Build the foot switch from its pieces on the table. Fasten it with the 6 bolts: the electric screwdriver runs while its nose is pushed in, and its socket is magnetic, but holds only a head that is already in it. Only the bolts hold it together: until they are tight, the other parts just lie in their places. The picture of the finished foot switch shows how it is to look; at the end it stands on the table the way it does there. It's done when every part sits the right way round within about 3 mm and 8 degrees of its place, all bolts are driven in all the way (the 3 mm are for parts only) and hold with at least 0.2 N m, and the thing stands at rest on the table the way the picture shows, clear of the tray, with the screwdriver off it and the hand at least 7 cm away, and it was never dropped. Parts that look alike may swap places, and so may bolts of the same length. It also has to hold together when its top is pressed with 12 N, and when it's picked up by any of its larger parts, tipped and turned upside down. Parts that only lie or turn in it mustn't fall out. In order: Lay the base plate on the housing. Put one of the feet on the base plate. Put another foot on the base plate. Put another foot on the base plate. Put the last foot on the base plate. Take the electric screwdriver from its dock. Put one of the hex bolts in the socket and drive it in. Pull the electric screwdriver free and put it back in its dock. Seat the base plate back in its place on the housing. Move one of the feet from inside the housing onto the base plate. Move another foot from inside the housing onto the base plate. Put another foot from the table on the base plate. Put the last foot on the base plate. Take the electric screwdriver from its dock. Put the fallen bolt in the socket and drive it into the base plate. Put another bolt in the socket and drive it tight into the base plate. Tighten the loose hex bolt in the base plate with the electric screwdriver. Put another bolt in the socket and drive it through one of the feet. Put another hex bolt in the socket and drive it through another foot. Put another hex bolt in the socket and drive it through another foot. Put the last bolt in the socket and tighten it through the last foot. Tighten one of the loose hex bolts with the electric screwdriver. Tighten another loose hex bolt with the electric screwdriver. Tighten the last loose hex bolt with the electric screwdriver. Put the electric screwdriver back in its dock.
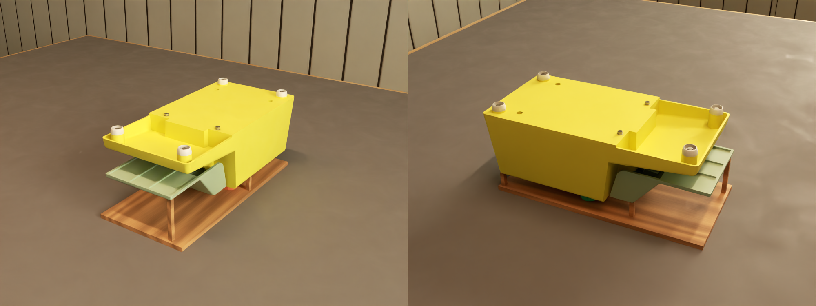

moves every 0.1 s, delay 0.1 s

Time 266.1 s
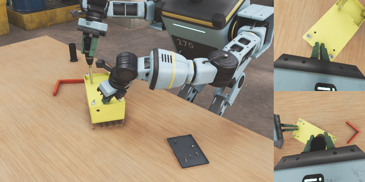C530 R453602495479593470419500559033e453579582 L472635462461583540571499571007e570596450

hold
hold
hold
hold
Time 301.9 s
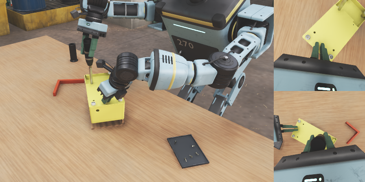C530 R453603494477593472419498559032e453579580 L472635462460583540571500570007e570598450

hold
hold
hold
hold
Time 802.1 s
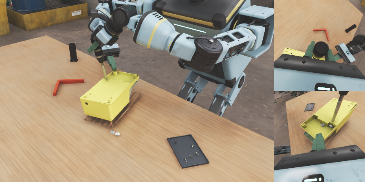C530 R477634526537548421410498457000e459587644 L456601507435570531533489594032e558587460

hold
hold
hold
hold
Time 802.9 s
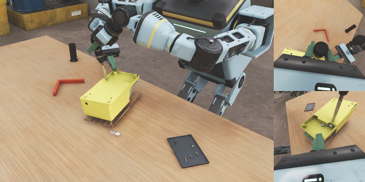C530 R477634526537548421410498457000e459587644 L456601506435569531533489594032e558588460

hold
R502516501
hold
hold
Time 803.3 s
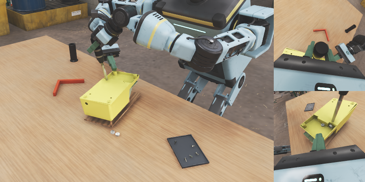C530 R477634526537548421410498457000e459587644 L456601506435569531533489594032e558588460

hold
L497506495
L497506494503499499500
L498506493504499499500
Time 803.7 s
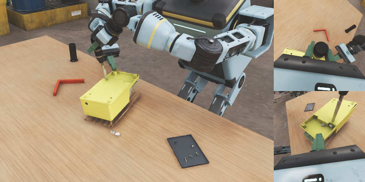C530 R477634526536548420410498457000e459587644 L456601506435569531533489594032e558588460

L498505493504499499500
L497505493505499499500
R501516501 L497505492
L497505492505498499500
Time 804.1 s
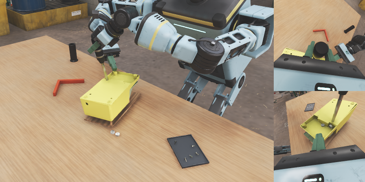C530 R477634526537548420410498457000e459587644 L456601506434568533534488593032e559589459

L497505492506498499500
R500517501 L497506492
L497505493
hold
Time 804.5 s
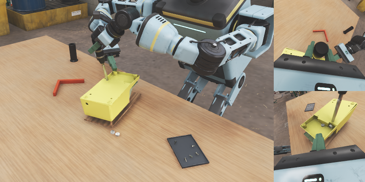C530 R477634526537548420410498457000e459587644 L457600505433566534533486593032e560590458

hold
L495506493504499498500
hold
hold
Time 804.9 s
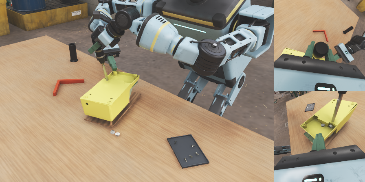C530 R477634526537548420410498457000e459587644 L457600505433566534534486593032e560590458

L496506494
L496506494504498498500
hold
hold
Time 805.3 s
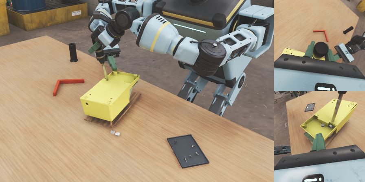C530 R477634526537548420410498457000e459587644 L457600505433566534533486593032e561590458

hold
hold
hold
hold
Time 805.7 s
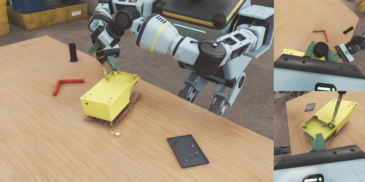C530 R477634526537548420410498457000e459587644 L457600505433566534533486593032e561590458

hold
hold
hold
hold
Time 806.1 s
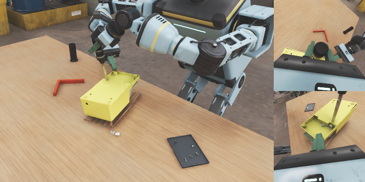C530 R477634526537548420410498457000e459587644 L457600505433566534533486593032e561590458

hold
hold
hold
hold
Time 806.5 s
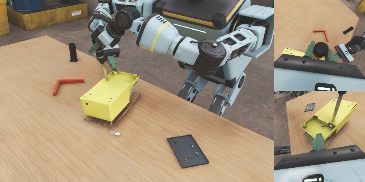C530 R477634526537548420410498457000e459587644 L457600505433566534533486593032e561590458

hold
hold
hold
hold
